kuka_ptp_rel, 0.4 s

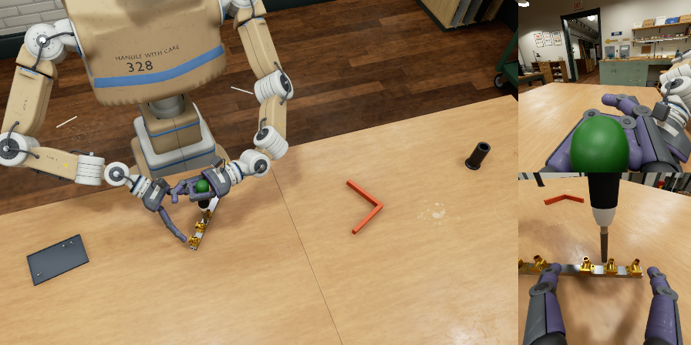R joints 50 39 -74 103 -14 -23 152, 498 -64 51, 59 66 -47, 75 -67 0, 126, tips 0 -75 146, 0 74 147. L joints 58 4 -47 52 -41 28 121, 532 -102 199, 17 -98 5, -99 -17 -1, 0, tips 0 4 140, 0 19 66. Torso joints 420. Base. Camera 1150 -151 1131, -54 24 -81, 40 92 1

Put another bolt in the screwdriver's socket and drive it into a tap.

R: GRIP(125.7)
L: PTP_REL {A1 0.32, A2 -0.42, A3 -0.47, A4 -1.13, A5 0.19, A6 0.51, A7 -0.45}
